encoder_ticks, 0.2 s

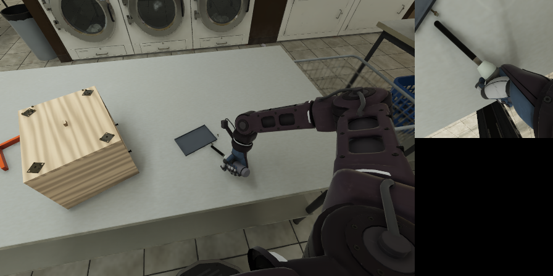R joints 73 61 -111 93 106 -58 108, 382 -222 39, -21 83 -52, -12 -55 -82, 0, tips 29 53 86, 16 30 59, 5 29 59, -8 25 55, -18 25 53. Torso joints 680. Base. Head -26 51. Camera 119 -36 635, 56 -27 -78, -44 -90 0
2878,2739,789,3103,3259,1383,3272,0,29,53,86,16,30,59,5,29,59,-8,25,55,-18,25,53,680,0,0,2048,1754,2633

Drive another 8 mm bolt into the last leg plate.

2880,2740,789,3105,3257,1382,3276,0,28,56,85,17,39,46,5,39,51,-8,35,46,-18,34,39,680,0,0,2048,1756,2633
